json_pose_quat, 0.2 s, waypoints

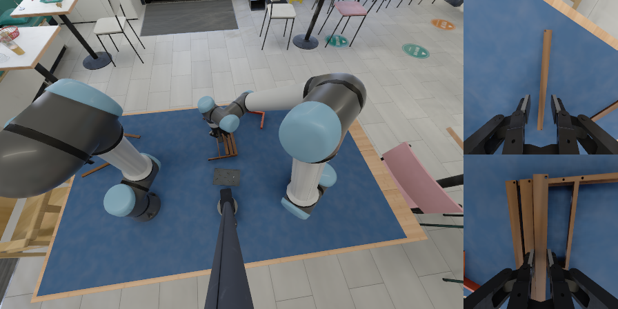R 395 -23 62, 0 -23 -97, -4 97 -23, 18. L 317 680 120, 0 0 -100, 88 47 0, 34. Camera -99 -8 843, 43 -6 -90, -13 -99 0
{"right": {"position": [0.395, -0.023, 0.062], "rotation": [0.000, 0.022, -0.993, 0.114], "gripper": 0.018}, "left": {"position": [0.317, 0.680, 0.120], "rotation": [0.001, -0.514, -0.858, 0.000], "gripper": 0.034}}

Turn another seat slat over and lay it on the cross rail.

{"right": {"position": [0.394, -0.023, 0.059], "rotation": [0.000, 0.026, -0.993, 0.114], "gripper": 0.008}}
